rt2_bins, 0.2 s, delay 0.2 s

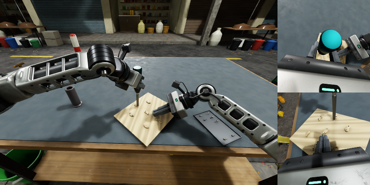R 447 -56 22, 0 82 -57, 100 0 0, 2. L 502 24 136, 59 -41 -70, -57 -82 0, 35. Base. Camera 125 4 378, 80 4 -60, 5 -100 0

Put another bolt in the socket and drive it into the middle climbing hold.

0 128 128 128 128 128 128 244 128 128 135 128 128 128 255 128 128 128
